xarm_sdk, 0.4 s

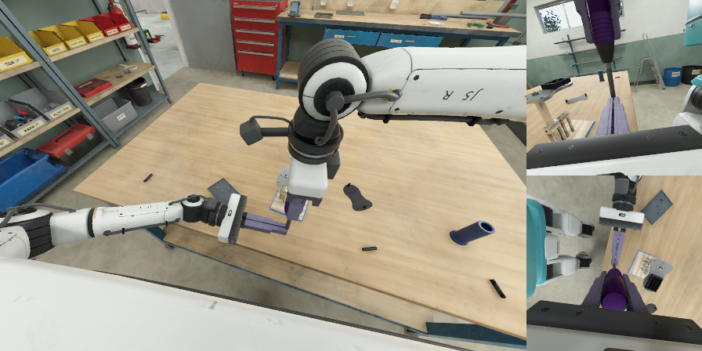R 341 -20 237, 0 0 -100, 100 0 0, 37. L 341 -9 99, 0 -99 -14, -100 0 0, 2. Base. Head 10 51. Camera 145 13 576, 61 11 -78, 17 -98 0
right.set_servo_cartesian([340.7, -20.0, 236.9, 179.9, -0.1, 89.8])
right.set_gripper_position(244)
left.set_servo_cartesian([341.0, -8.5, 99.0, 179.4, -82.0, -89.3])
left.set_gripper_position(12)
base.move(0.0, 0.0, 0.0)
head.move(10.0, 51.4)

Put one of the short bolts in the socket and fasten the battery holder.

right.set_servo_cartesian([340.6, -20.2, 239.1, 179.9, -0.1, 89.8])
right.set_gripper_position(0)
left.set_servo_cartesian([340.5, -8.8, 100.8, 179.7, -82.4, -89.6])
left.set_gripper_position(0)
head.move(9.9, 51.4)
